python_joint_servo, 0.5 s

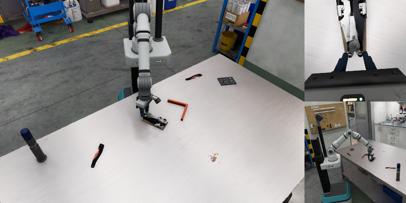R joints 6 47 91 0 42 -57, 654 -57 41, 1 0 -100, 78 -62 1, 41. Torso joints 455. Base. Camera 1509 -167 979, -70 13 -70, 16 99 2
arm.servo_j([0.097, 0.815, 1.586, 0.002, 0.732, -0.997])
arm.gripper.move(0.041)
torso.move(0.455)
base.move(0.000, 0.000, 0.000)

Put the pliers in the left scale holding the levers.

arm.servo_j([0.097, 0.831, 1.576, 0.004, 0.727, -1.008])
arm.gripper.move(0.031)
